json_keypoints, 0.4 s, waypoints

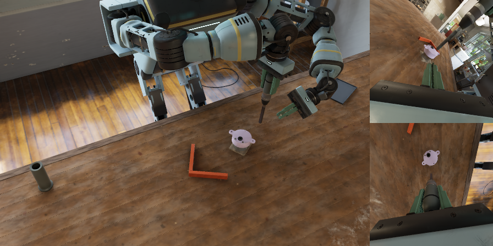R 498 84 1023, 0 1 -100, -98 -17 0, 30. L 491 184 849, 4 -97 -22, -87 -14 48, 2. Base. Camera 1139 -537 1727, -62 31 -72, 44 90 1
{"right": {"points": [498.3, 83.0, 1142.5, 522.9, 88.5, 1022.5, 473.2, 79.8, 1022.5]}, "left": {"points": [486.7, 301.3, 875.6, 481.7, 182.8, 854.3, 500.8, 186.0, 843.7]}, "base": [0.0, 0.0, 0.000]}

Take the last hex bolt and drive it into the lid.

{"right": {"points": [498.5, 82.7, 1142.3, 508.3, 85.5, 1022.3, 488.1, 81.9, 1022.3]}, "left": {"points": [493.2, 259.2, 841.2, 483.4, 139.2, 834.2, 507.6, 139.8, 831.6]}, "base": [0.0, -0.2, 0.000]}
